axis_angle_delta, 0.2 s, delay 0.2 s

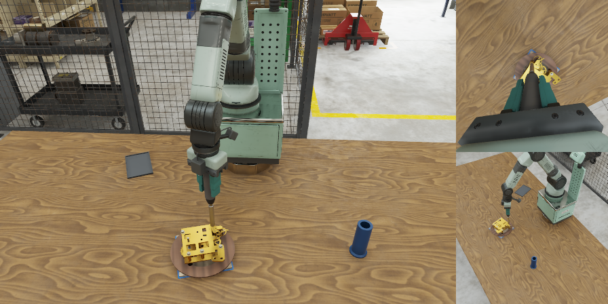R 403 -76 195, 0 0 -100, 50 87 0, 30. Camera 1105 63 806, -82 -10 -57, -10 99 -3

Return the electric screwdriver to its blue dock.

position: 0.1 1.4 3.9; rotation: -0.84 -0.54 0.01 0.3; gripper: 0.0
